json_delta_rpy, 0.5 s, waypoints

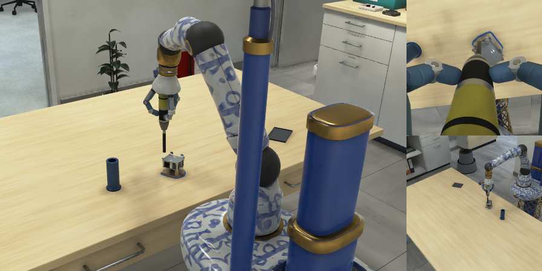R 548 -43 204, 7 5 -100, -67 -74 -8, 29, tips 0 -23 132, 23 12 132, -16 9 132. Base. Camera -744 821 884, 70 -56 -43, -61 -79 3

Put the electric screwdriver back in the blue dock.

{"arm": {"position": {"x": 0.3, "y": 21.4, "z": 32.4}, "rotation": {"roll": 0.0, "pitch": 0.0, "yaw": 6.1}, "grip": 0.10, "thumb": {"thumb_x": 0.0, "thumb_y": 15.0, "thumb_z": -9.1}, "index": {"index_x": -20.5, "index_y": -11.8, "index_z": -15.0}, "middle": {"middle_x": 18.9, "middle_y": -11.0, "middle_z": -16.0}}, "base": {"forward": 0.0, "left": 0.1, "turn_left": 0.0}}
